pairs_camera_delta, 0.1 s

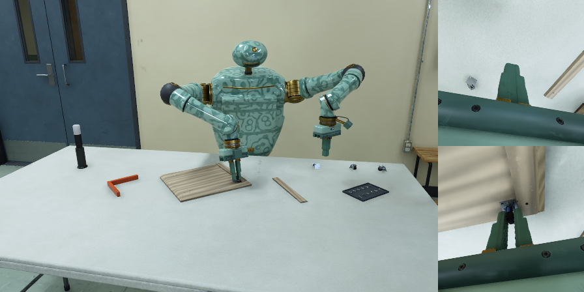R 71 125 1371, 14 99 8, 89 -16 42, 11. L 436 29 1375, 2 96 30, -85 17 -49, 0. Base. Camera 578, -2 -95 -30

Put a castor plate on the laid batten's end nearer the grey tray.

R: position x=+0 y=+1 z=+1 grip=+14 | L: position x=+0 y=+0 z=+0
